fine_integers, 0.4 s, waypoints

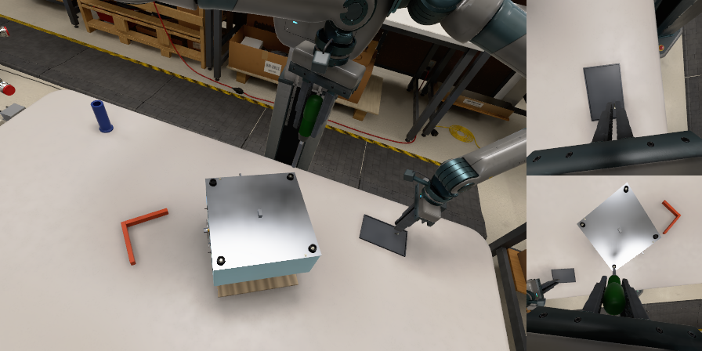R 416 59 383, 0 0 -100, -26 -97 0, 35. L 331 431 52, 0 -4 -100, -100 3 0, 8. Base. Camera 932 75 805, -62 -11 -77, -32 94 13
41628,5936,38297,31114,-4047,-10,3461,33091,43067,5210,21692,-22292,510,842,0,0,0

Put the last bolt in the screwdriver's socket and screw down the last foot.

41623,5941,38380,31118,-4047,-6,2482,33042,43130,4739,21682,-22345,547,921,-11,17,2
